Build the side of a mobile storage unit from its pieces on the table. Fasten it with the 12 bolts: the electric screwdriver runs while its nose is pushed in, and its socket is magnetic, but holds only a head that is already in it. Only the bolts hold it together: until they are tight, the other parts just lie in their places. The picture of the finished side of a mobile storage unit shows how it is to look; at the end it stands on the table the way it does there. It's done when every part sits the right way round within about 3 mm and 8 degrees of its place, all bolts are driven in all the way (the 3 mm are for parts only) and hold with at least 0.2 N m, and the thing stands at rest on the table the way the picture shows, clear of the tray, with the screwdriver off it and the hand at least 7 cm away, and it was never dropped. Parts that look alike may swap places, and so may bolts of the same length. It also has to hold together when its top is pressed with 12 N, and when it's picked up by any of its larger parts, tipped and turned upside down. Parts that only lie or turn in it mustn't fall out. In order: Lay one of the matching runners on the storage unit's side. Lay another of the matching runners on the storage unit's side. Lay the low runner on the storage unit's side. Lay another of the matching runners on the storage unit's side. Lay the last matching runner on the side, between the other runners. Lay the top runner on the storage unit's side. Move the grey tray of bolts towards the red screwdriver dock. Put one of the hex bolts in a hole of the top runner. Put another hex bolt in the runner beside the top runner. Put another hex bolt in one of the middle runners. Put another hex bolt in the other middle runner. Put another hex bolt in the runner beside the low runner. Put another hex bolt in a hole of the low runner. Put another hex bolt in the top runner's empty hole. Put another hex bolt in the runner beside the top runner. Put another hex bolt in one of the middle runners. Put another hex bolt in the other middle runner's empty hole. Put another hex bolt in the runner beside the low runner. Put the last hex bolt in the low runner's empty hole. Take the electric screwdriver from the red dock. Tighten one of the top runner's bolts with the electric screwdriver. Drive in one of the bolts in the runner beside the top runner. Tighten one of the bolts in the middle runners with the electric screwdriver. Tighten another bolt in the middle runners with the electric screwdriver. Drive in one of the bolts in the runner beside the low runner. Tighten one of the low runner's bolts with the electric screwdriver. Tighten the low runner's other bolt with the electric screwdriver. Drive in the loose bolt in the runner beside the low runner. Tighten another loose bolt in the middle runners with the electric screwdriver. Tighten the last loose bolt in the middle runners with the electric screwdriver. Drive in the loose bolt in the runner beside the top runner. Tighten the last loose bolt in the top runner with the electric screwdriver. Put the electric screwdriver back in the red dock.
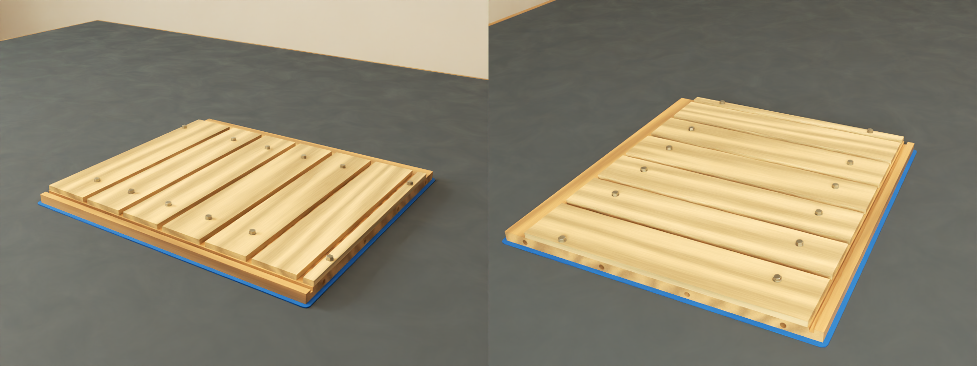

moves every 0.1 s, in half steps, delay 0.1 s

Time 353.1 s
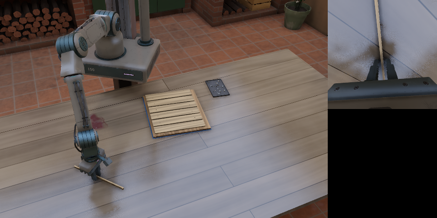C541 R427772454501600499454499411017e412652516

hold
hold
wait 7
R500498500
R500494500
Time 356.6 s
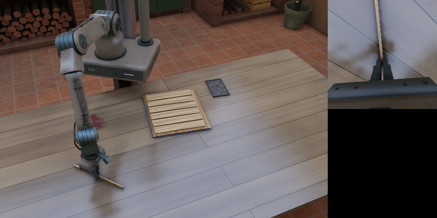C541 R427768454502600500454501411005e411649517

R517498541524500487500
R517500549529500486500
R518500551530500485500
R517500549530500485500
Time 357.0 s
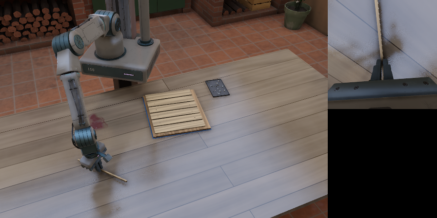C541 R431768463511598519455522413005e407653517

R518500547530500485500
R521500546530500485500
R520500548530500485500
R517498549530500485500
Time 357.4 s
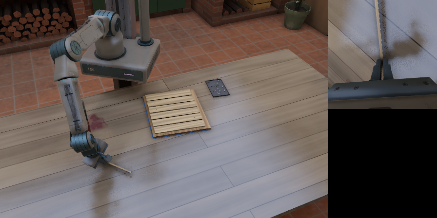C541 R435768474522589540459545421005e404660516

R515498545529500486500
R510504534522500489500
R510508521513500492500
R505508511
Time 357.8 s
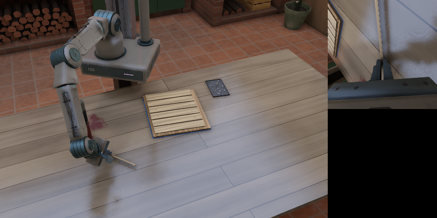C541 R438768482530578555464563431005e403667516

R502506504503500500500
R502506501
R503502500500500500514
R500500500500500500505
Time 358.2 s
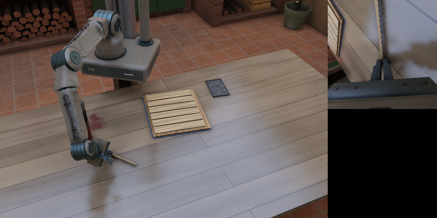C541 R439770483530576557464564432005e404669516

hold
hold
R500500500
R498496499
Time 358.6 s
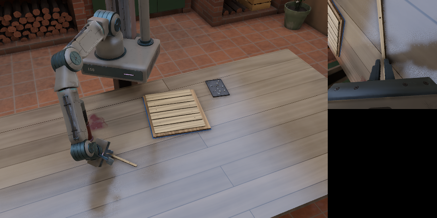C541 R438770483530576557464565432009e404669516

R498496496496500502500
R498496496492500504500
R498496499487500505507
R500498500479500510500
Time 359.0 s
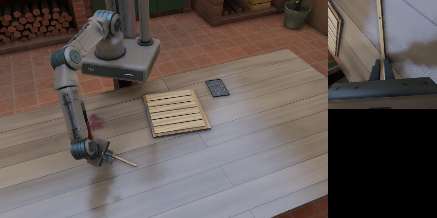C541 R438769483529579554463561430009e403664516

R500500500474500513509
R500502500473500515500
R498502499473500515500
R500502497471500514500
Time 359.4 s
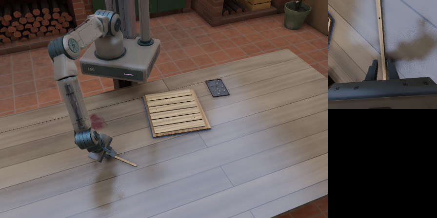C541 R438769482521590537458543420022e404651518

R500502497470500515500
R498504499471500517500
R500504500473500515500
R499504502473500515500
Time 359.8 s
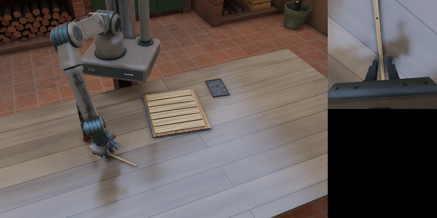C541 R438770482510598517455519413022e411640520

R499502502474500513500
R500500500482500509500
R498498499489500505500
hold
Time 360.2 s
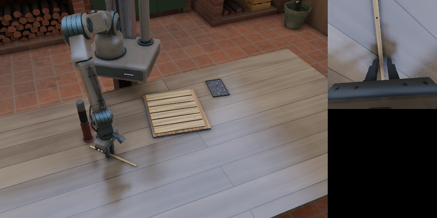C541 R438770482502600500454501411022e421634521

R499500502
hold
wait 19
R500502500
R502502501
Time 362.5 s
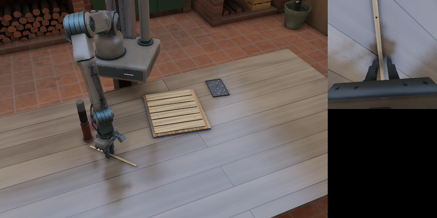C541 R438770482501600499454500411022e421634521

R502502504
R502502504
R503504502
hold
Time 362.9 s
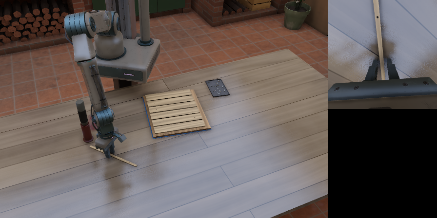C541 R438770483501600499454500411022e422634521

R503502500
R503500500500500500478
hold
hold
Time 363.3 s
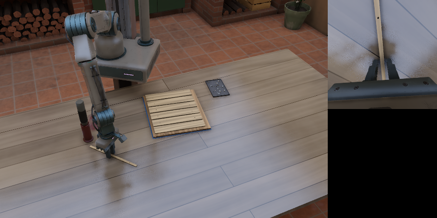C541 R438771483501600499454500411009e422634521

hold
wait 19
R500496500
R500490500
R504482501
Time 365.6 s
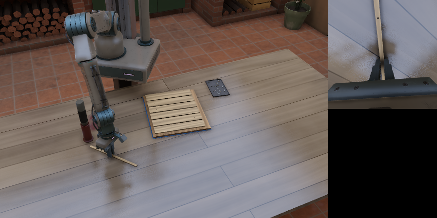C541 R439770483501600499454500411008e422633521

R512472504500498500500
R529464511500492500500
R548460519500488500500
R568464525500484500500
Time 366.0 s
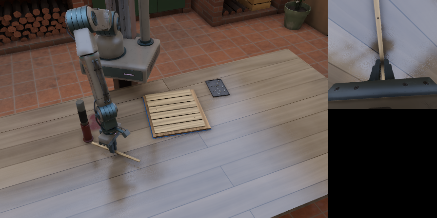C541 R445763485501600499458500409008e425627524

R583472531500480500500
R586480538502478501500
R585484542502476501500
R588490542500476500500
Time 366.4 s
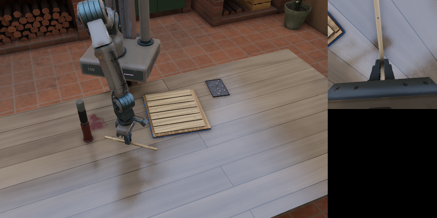C541 R463758493501600500474500404008e437622527

R589496540500476500500
R590498538500478500500
R591500541501478498500
R593502545501476498500
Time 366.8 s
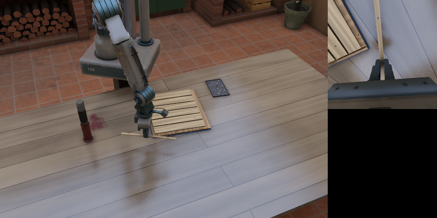C541 R483757502501600500491500400008e450622530

R593504545500476500500
R594504544498476499500
R592506542500478500500e555516512
R586512538500480500500
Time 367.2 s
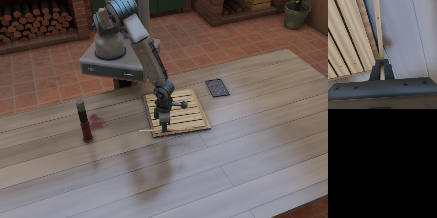C541 R504758511501600500509500400008e463624533

R577518529500482500500
R556524522500486500500
R532526513501492498500
R513526506
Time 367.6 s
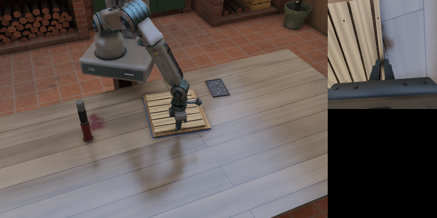C541 R516763516501600501519501402008e472630534

R503520502498498499500
R499512502
R497504500
hold
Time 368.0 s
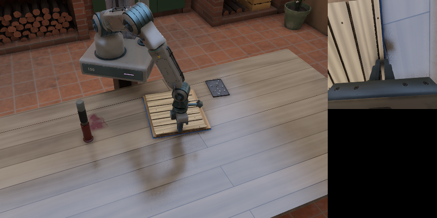C541 R517766517501600500520500402008e474632534

R498500499
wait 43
R500500500
R500502500
R502504501
R502504501502500501500
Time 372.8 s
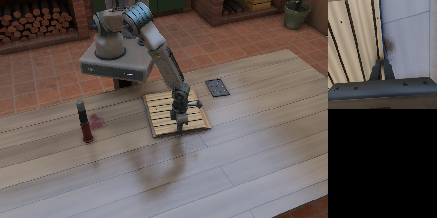C541 R517767517501600500520500402008e474633534

R500504500
R499504502
R499504502
hold
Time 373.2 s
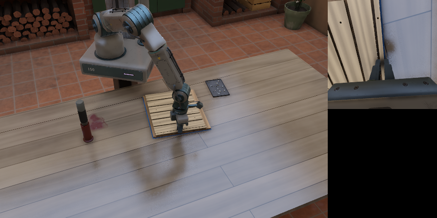C541 R517768517501600501520501402008e474634533

R499502502
hold
hold
hold
hold
hold
hold
hold
hold
hold
hold
hold
hold
hold
hold
hold
hold
R500502500
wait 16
R500502500500500500514
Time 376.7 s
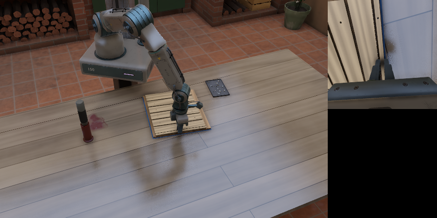C541 R517768517501600501520501402008e474634533

R500502500500500500508
hold
hold
hold
hold
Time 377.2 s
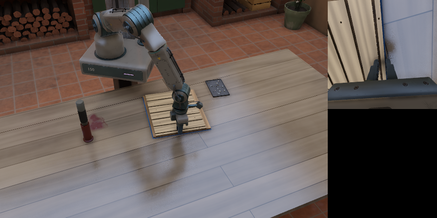C541 R517768517501600501520501402017e474634533

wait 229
R500500500
R500496500
R501486498
R501472498
R500472500
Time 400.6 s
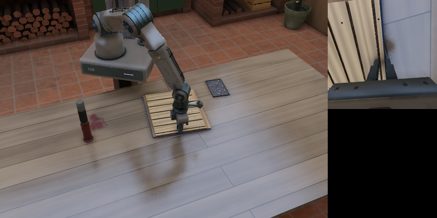C541 R517765517501600501520501402016e473632534

R499478502
R499488502
hold
hold
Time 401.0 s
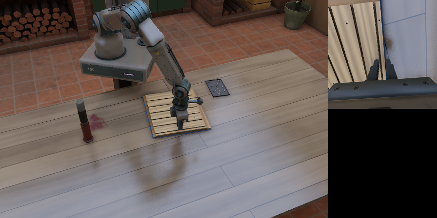C541 R517762517501600501520501402016e472629534

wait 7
B499500501
R503500502 B492500508
R514498512500496500500 B479500520
R529498528500492500500 B465499533
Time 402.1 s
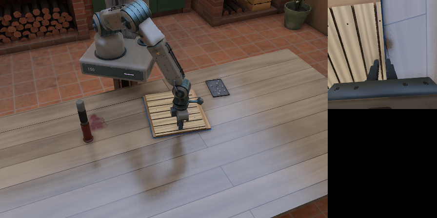C541 R519762520501600501522501402016e476629540

R536498535499490502500 B453498544
R536498532497490500500 B445497551
R527498528498492499500 B440497553
R515498520 B439497553
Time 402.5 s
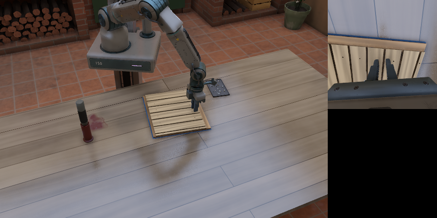C541 R543762562501600501542500409016e496630574

R506500509500498500500 B442497552
R500500500 B448498547
R492500490500502500500 B457498538
R484500474500506500500 B468499527
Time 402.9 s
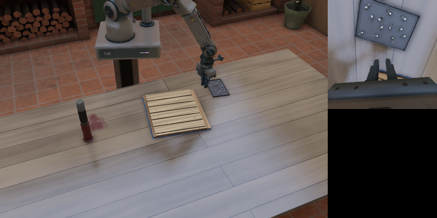C541 R555762605500600500556500417016e506630607

R479500464503508500500 B482500515
R473502455503510500500
R475502456501510498500
R483500471500506500500
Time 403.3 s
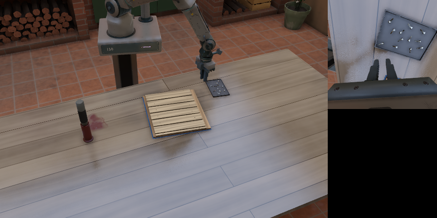C541 R552762608501600501554501416016e503629608

hold
hold
hold
R498500499
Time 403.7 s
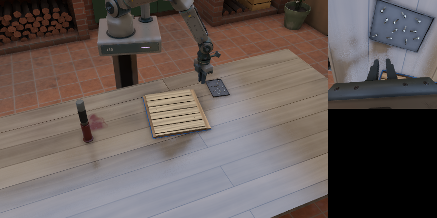C541 R551762606500600501553501415016e503629607

hold
R498500499500502500500
hold
R500500500500498500500
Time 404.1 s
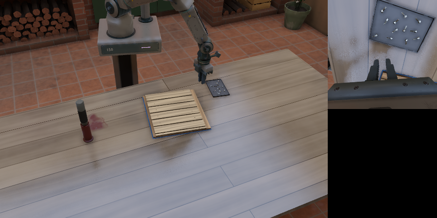C541 R551762606500600501552501415016e503629607

hold
hold
hold
hold
R500498500500504500500
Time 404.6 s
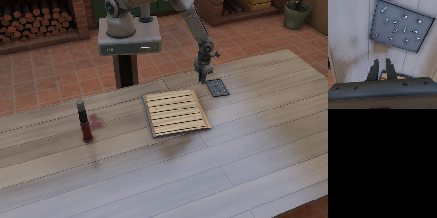C541 R551762606500600501553501415016e503629607

R503496500500508500500
R507490497500518500500
R512482496500532500506
R518476495500544500500
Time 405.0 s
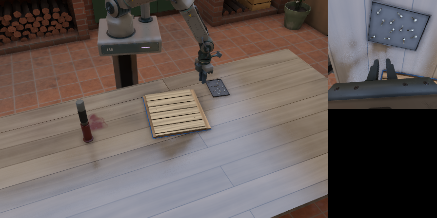C541 R552760605501600501540501409022e503628608

R522476496500552500515
R523478494500556500500
R523482494500556500519
R523484494500556500500
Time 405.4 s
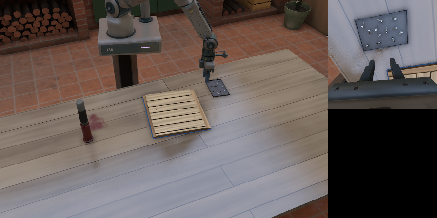C541 R557755604501600501500501400056e504626612

R523488494500556500518
R525492496498556499500
R524498497498556499518
R525502496500556500500
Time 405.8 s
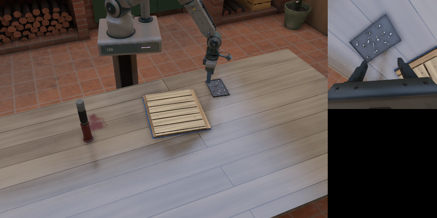C541 R562753603501600500459500409093e508626617

R523506494500556500513
R525510496500554500500
R525512496500554500505
R523516494500556500500
